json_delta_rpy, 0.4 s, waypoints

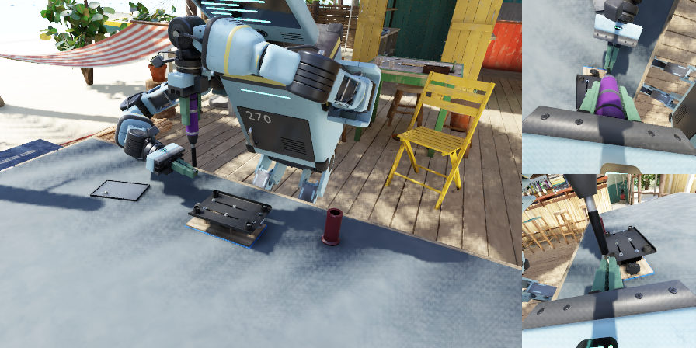R 432 -90 103, 0 98 -21, 100 0 0, 3. L 432 -82 267, 0 -4 -100, -100 0 0, 33. Base. Camera 1107 476 566, -78 -40 -47, -47 88 4

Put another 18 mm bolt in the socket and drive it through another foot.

{"right": {"position": {"x": -0.1, "y": 0.0, "z": 0.1}, "grip": 0.00}, "left": {"position": {"x": 0.6, "y": 0.0, "z": -6.4}, "grip": 0.00}, "base": {"forward": 0.0, "left": -0.2, "turn_left": 0.0}}
